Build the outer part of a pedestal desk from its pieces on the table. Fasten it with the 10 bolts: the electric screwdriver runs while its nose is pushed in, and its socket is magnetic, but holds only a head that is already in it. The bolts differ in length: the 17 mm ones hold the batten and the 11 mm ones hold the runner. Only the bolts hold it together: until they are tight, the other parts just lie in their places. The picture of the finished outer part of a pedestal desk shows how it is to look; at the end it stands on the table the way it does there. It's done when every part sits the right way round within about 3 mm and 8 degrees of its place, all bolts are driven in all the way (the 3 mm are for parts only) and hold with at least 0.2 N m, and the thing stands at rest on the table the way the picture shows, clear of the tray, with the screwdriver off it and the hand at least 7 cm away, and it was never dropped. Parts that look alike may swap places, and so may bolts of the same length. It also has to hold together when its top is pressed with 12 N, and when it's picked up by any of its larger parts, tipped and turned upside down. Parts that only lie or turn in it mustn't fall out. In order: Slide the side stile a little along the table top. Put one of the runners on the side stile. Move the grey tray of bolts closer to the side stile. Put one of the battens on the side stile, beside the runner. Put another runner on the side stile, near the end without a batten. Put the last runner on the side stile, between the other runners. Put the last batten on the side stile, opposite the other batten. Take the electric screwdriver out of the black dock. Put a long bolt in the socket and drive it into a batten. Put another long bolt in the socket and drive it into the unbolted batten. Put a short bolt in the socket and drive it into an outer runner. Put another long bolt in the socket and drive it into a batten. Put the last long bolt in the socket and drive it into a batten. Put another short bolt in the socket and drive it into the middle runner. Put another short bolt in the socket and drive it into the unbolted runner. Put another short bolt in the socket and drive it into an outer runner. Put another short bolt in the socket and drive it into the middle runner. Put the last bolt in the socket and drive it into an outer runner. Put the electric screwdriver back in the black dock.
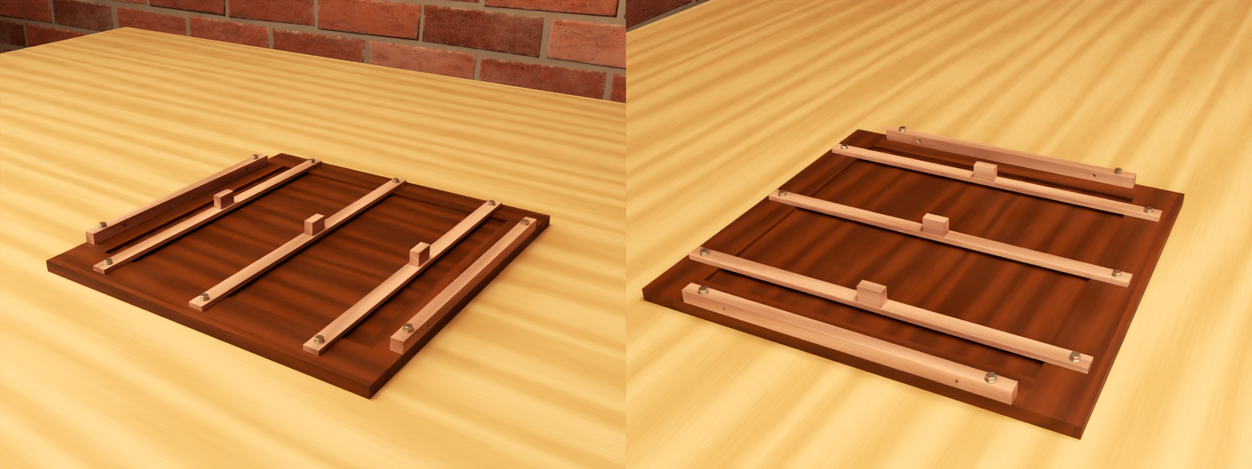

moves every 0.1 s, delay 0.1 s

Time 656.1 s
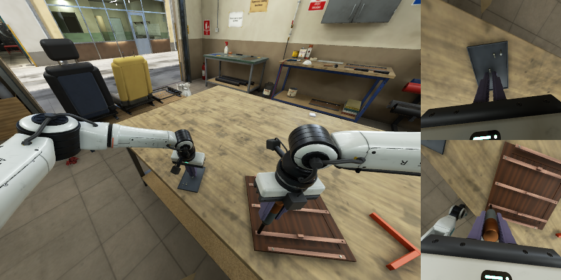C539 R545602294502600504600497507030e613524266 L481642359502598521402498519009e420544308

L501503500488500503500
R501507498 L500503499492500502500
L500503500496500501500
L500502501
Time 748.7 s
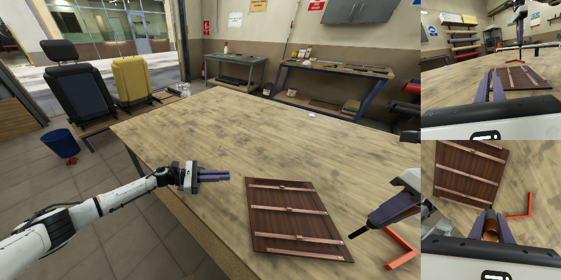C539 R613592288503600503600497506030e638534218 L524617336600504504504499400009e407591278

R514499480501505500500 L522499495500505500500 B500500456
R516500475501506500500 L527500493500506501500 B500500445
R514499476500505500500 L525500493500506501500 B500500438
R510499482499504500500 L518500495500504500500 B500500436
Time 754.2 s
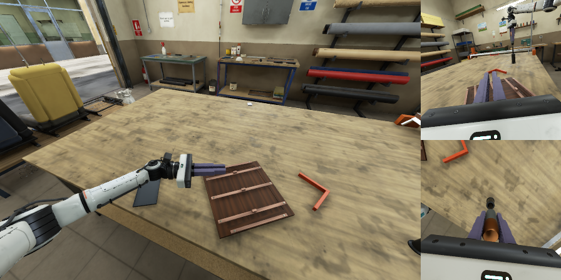C539 R678583285503600504599497516030e637532223 L519608336600505504504499400009e401587278

R500528499
R500525500
R500521500
R500517500
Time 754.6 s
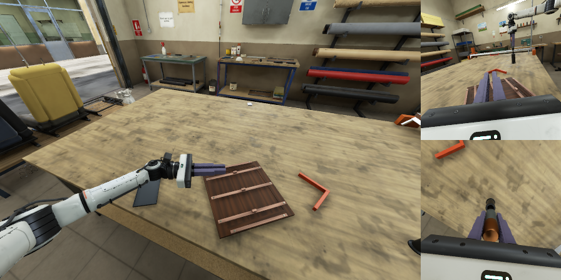C539 R678596285503600504599497516030e637536221 L519608336600505504504499400009e401587278

R500515500
R499514500
R499512500
R500508500
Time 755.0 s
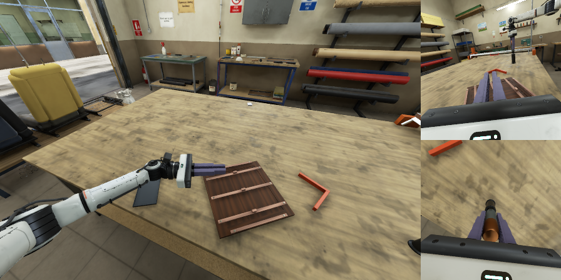C539 R678603285503600504599497516030e637538221 L519608336600505504504499400009e401587278

R500505500
R500503500
hold
hold
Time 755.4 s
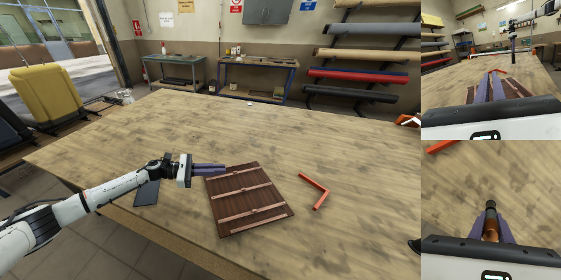C539 R678606285503600504599497516030e637539221 L519608337600505504504499400009e401587278

hold
hold
R500500501501500500526
R500501501
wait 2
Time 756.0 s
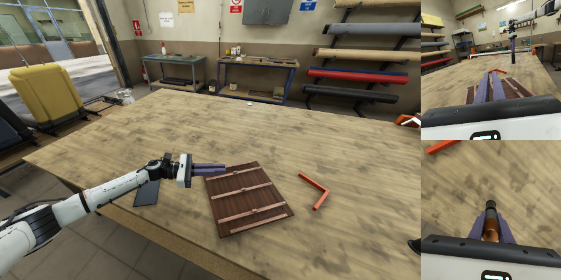C539 R678606285502600504599497516041e637539221 L519608337600505504504499400009e401587278

hold
hold
hold
R500491499
R500477499
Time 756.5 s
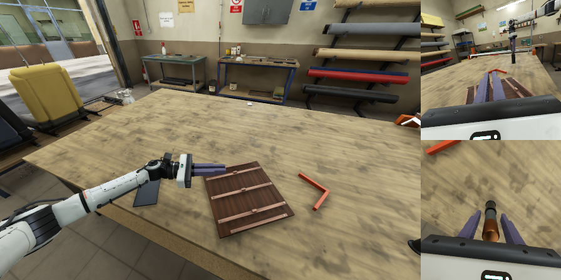C539 R678606285502600504599497516056e637539221 L519608336600505504504499400009e401587278

R501467499
R501465500
R500466500
R500466501
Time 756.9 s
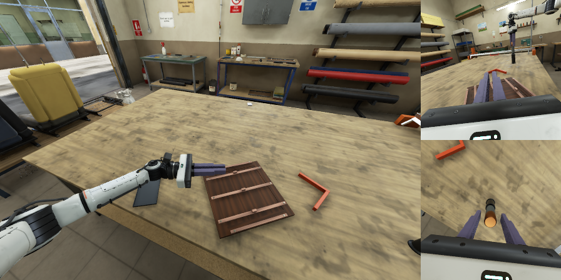C539 R679594285502600505599497516056e637536221 L519608337600505504504499400009e401587278

R500465500
R498465500e498486508
R498475500499500500500
R499489500
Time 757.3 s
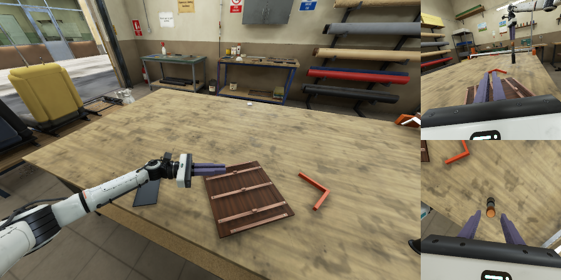C539 R678576285502600505599497516056e637530223 L519607337600505504504499400009e401586278

hold
hold
hold
hold
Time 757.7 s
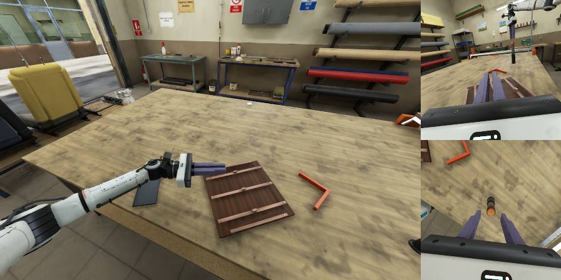C539 R678575285502600504599497516056e636529224 L519607337600505504504499400009e401587278

hold
hold
hold
hold
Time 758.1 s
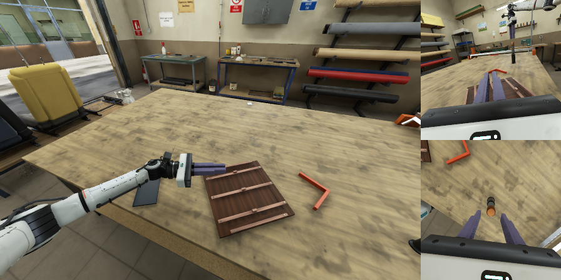C539 R678575285502600504599497516056e636529224 L519607337600505504504499400009e401587278

hold
hold
hold
hold
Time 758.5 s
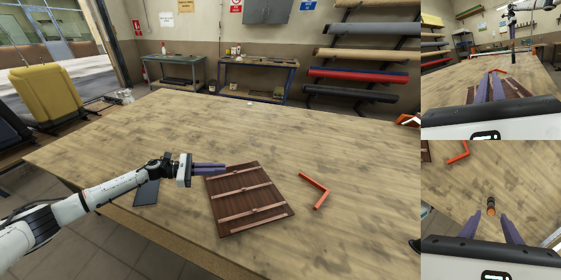C539 R678575285502600504599497516056e636529224 L519607337600505504504499400009e401587278

done
